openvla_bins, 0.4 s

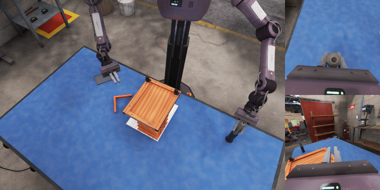R -147 -78 1102, 47 76 -45, -88 40 -23, 9. L 534 198 1083, -30 87 39, -83 -44 34, 29. Base. Camera 1186, -4 -56 -83

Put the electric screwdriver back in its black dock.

128 128 128 128 128 128 21 128 128 128 128 128 128 139 128 128 128
